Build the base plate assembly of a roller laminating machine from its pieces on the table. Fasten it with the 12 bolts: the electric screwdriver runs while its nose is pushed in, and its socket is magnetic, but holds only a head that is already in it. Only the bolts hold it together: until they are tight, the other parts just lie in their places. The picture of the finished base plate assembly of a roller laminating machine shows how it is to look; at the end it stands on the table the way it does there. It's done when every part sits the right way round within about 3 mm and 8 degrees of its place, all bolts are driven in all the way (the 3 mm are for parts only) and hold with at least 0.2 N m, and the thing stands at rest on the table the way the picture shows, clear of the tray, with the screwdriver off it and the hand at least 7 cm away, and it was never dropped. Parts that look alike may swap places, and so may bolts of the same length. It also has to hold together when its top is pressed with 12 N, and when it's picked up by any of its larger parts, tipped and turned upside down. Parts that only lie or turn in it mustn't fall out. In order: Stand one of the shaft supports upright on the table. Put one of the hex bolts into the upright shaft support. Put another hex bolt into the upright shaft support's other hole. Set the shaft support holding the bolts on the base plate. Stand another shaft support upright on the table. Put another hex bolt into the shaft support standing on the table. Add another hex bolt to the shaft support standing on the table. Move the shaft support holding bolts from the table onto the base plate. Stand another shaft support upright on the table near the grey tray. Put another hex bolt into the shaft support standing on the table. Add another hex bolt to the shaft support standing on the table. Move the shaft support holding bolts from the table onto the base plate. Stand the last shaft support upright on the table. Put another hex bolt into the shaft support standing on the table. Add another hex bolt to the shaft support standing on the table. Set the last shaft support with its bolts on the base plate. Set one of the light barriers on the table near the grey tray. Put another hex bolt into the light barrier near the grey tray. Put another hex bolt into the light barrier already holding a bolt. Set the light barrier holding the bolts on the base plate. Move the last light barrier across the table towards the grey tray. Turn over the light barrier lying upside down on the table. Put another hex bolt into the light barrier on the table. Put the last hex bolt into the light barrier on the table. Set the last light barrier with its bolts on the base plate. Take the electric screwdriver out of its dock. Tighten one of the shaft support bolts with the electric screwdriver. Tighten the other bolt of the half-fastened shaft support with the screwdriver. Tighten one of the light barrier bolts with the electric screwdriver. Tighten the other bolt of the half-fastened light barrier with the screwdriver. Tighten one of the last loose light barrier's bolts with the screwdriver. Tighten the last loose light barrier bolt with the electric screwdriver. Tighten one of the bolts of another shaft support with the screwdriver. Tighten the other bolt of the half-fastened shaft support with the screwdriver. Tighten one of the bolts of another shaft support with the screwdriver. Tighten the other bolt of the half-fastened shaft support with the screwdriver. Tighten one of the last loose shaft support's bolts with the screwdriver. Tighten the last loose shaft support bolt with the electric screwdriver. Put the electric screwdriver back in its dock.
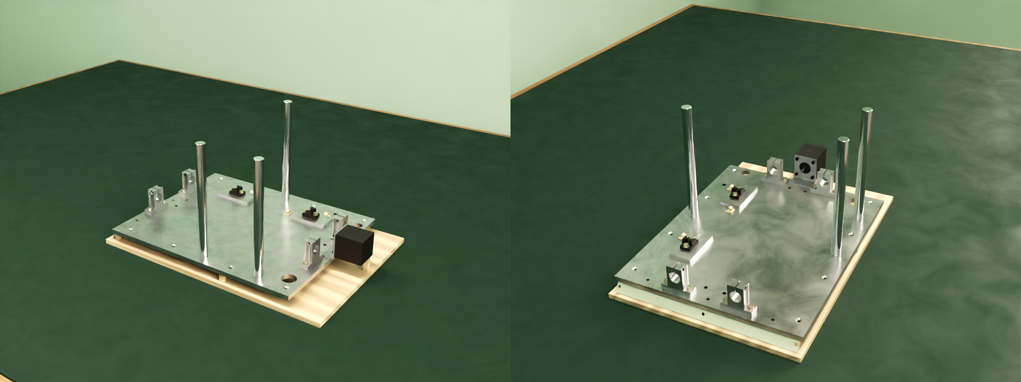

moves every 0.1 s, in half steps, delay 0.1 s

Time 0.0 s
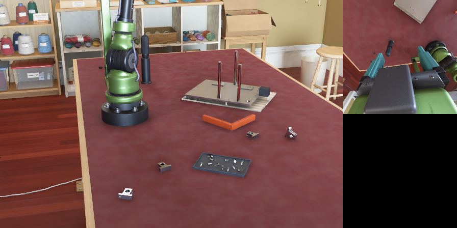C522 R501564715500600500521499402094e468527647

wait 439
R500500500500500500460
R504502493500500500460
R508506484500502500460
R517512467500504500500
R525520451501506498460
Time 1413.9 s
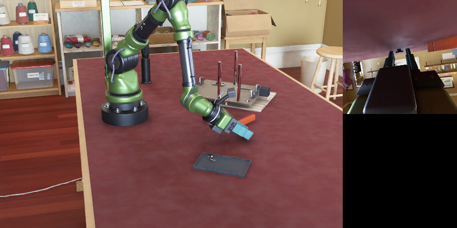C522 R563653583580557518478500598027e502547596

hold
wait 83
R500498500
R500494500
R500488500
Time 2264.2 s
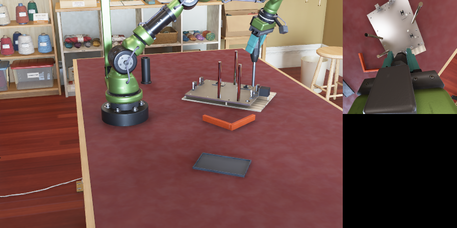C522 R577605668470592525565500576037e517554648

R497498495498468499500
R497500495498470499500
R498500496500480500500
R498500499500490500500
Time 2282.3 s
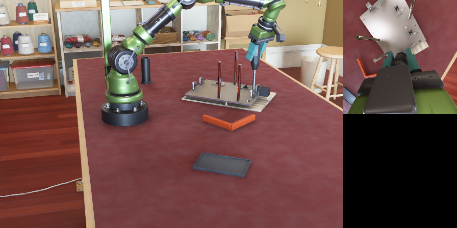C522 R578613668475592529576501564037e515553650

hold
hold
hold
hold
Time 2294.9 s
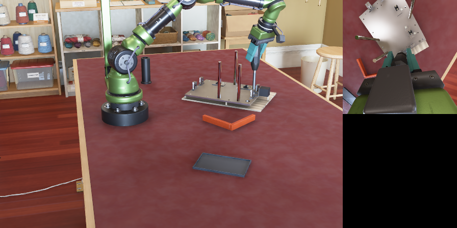C522 R578613668475592529577500564037e515553651

hold
hold
hold
hold
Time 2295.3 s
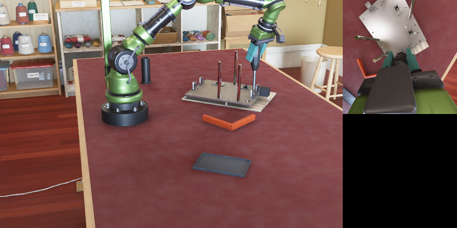C522 R578613668475592529576501564037e515553651

hold
R500508500
hold
hold
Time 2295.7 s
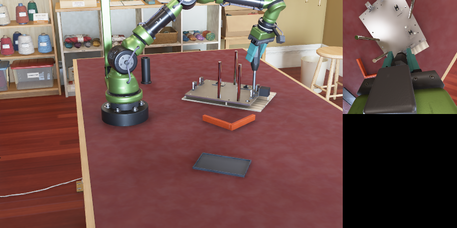C522 R578614668475592529576501564037e515553651

hold
hold
hold
R497508500
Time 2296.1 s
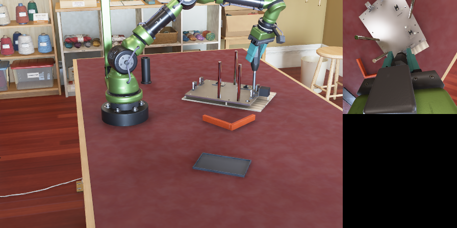C522 R578614668475592529576501564037e515553651

hold
R500506500
R500506500
hold
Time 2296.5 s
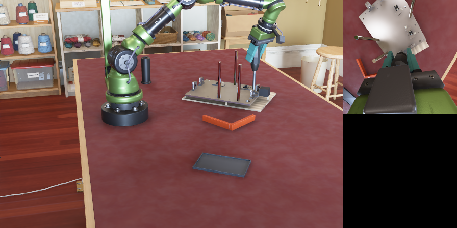C522 R578614668475593529576500564037e515553651

R500508500
hold
hold
hold
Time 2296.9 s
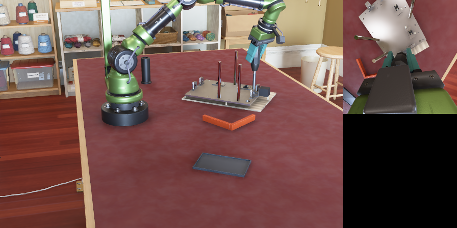C522 R578614668475592529576501564037e515553651

hold
hold
R498508499
hold
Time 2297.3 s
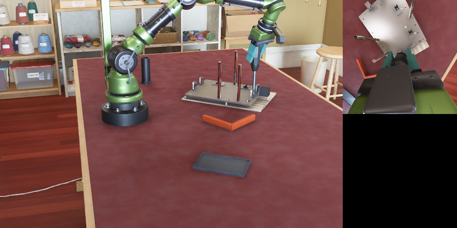C522 R578614668475592529576500564037e515553651

hold
hold
R499508502
hold
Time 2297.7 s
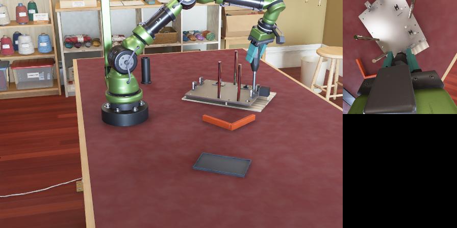C522 R578614668475593529576500564037e515553651

hold
hold
hold
hold
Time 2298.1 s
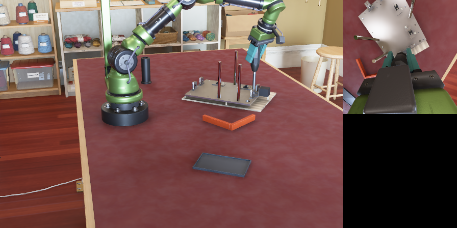C522 R578614668475593529576500564037e515553651

R500508500
hold
hold
hold
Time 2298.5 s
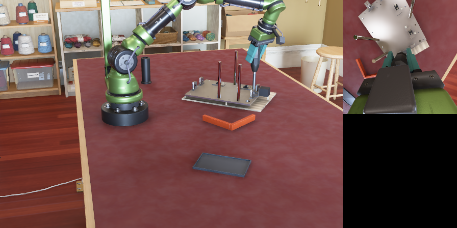C522 R578615668475593529576500564037e515553651

hold
hold
hold
hold
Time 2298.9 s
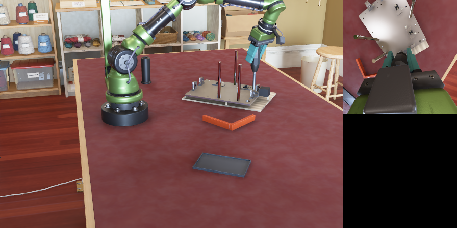C522 R578615668475593529576500565037e515553651

hold
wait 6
R500504500
R500500500
R500492500
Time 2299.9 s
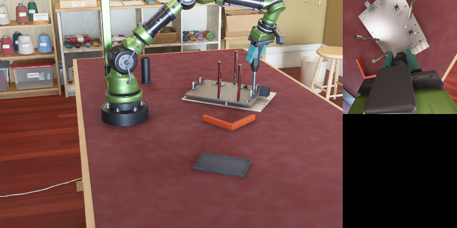C522 R578614668475592529576501564037e515553651

R498484499
R498470499
R500458497
R496462492500498500500
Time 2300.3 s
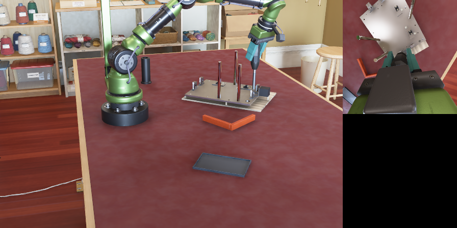C522 R578610667475593529576501564037e515552649

R488468483500494500500
R483480476499492502500
R483490476500492500500
R487500481
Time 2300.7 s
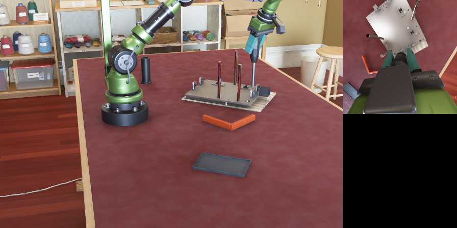C522 R575605663474592528573501568037e513549648

R493502489500498500500
R497502495500498500500
hold
hold
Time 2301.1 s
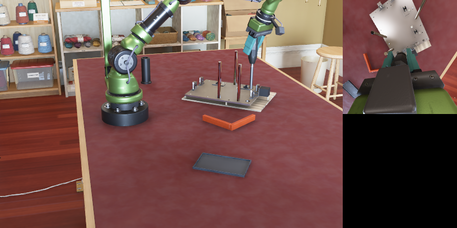C522 R574605662473592527572500569037e512548648

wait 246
R500500500
R501504498
R500510497
R500516497
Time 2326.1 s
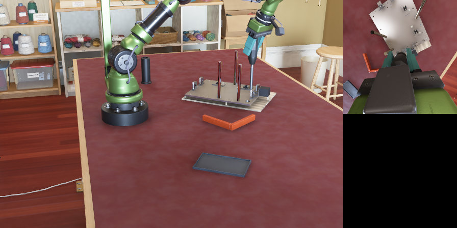C522 R574606661473592527572500569037e512549648

R501518498
R500518500
R500514500
R500510503
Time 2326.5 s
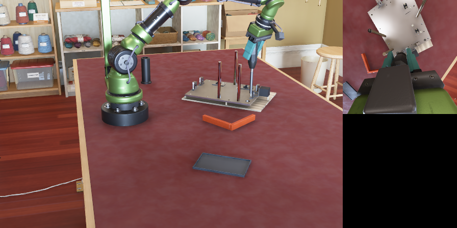C522 R574611661473592527572500569037e512549649

R500506503
hold
R502502501
hold
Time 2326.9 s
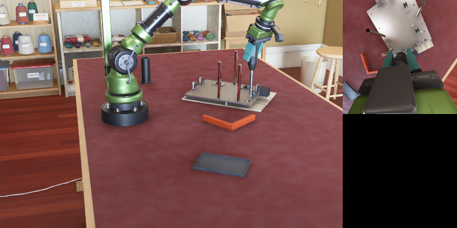C522 R574612662473593527572501569037e512550649

R502502501
hold
R502500501
hold
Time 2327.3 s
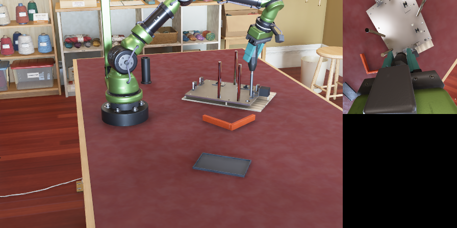C522 R575612662473593527572501569037e513550649

R499498502
hold
hold
R501500498
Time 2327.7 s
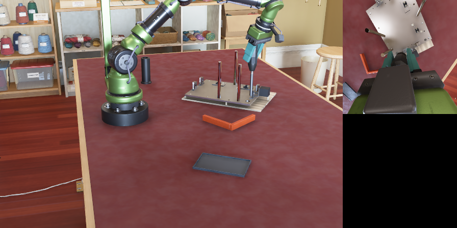C522 R574612662474593526572501569037e512550649

hold
R501498498
R501498498
hold
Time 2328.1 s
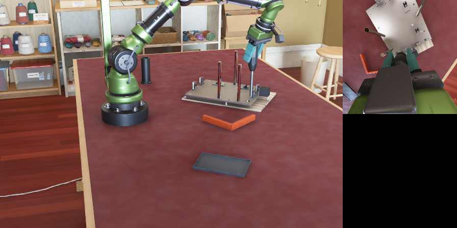C522 R575612661473592527572500569037e513550649

hold
R501498498
hold
hold
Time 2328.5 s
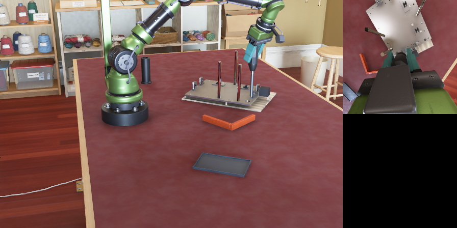C522 R575612661473592527572500569037e513550649

R500500500
R499502502
hold
hold
